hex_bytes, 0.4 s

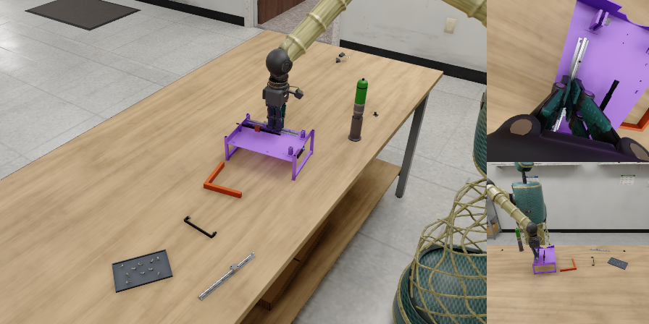R 88 847 1322, -4 100 -2, -46 -4 -89, 6. Base. Camera 946, -2 61 79, 100 3 0

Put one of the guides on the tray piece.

8087F5830800800800FFF800800800
